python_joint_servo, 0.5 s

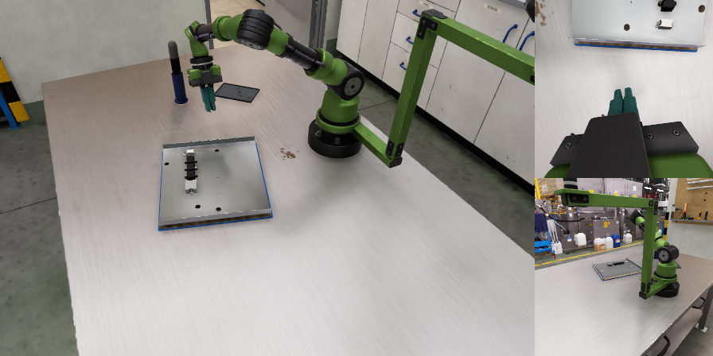R joints 0 54 -68 98 25 106 156, 321 -237 81, 3 34 -94, 100 -6 1, 6. Camera 634 802 752, -33 -66 -67, -90 44 0
arm.servo_j([0.000, 0.940, -1.179, 1.707, 0.432, 1.843, 2.722])
arm.gripper.move(0.006)

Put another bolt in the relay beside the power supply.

arm.servo_j([-0.517, 0.907, -1.298, 1.865, 0.550, 1.466, 2.670])
arm.gripper.move(0.005)
